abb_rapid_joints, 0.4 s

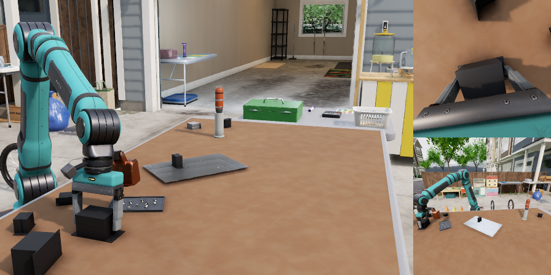R joints 41 18 96 -8 62 -123, 621 -523 31, -1 -14 -99, -100 9 0, 95. Camera 1116 -1372 475, -25 94 -25, 97 26 0
MoveAbsJ [41.1,17.7,95.8,-7.5,61.8,-122.7], vmax, fine, tool0;
g_MoveTo 95.4;

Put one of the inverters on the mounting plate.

MoveAbsJ [41.3,17.9,96.3,-7.5,61.0,-122.8], vmax, fine, tool0;
